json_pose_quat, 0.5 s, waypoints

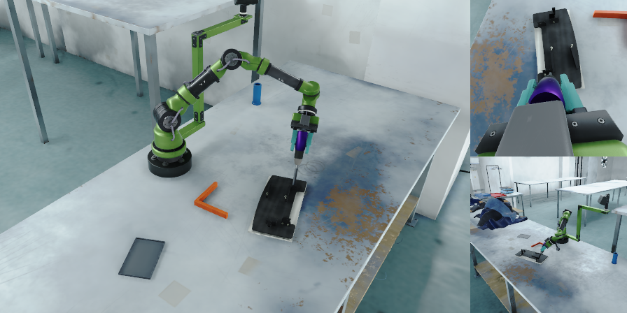R 445 205 149, 23 -64 -73, -93 -36 3, 42. Camera 996 -1009 1005, -47 68 -56, 81 58 3
{"arm": {"position": [0.445, 0.205, 0.149], "rotation": [0.218, 0.770, -0.522, 0.295], "gripper": 0.042}}

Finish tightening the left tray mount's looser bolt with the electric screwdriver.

{"arm": {"position": [0.466, 0.174, 0.174], "rotation": [0.140, 0.805, -0.544, 0.190], "gripper": 0.032}}
